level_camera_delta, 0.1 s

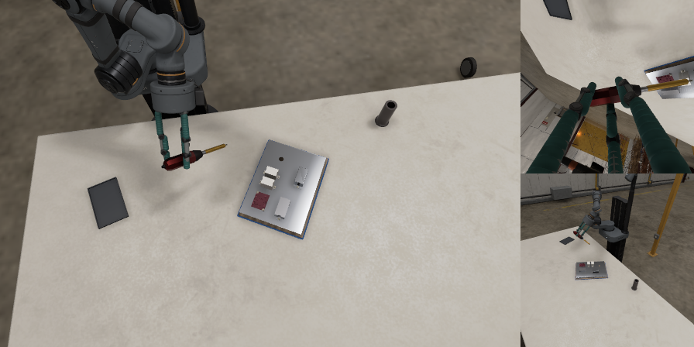R -224 773 377, -4 78 -63, 25 61 75, 45. Base. Camera 1002, -2 92 40, 100 2 0

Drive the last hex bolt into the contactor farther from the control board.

R551495506484484508485 B500500500
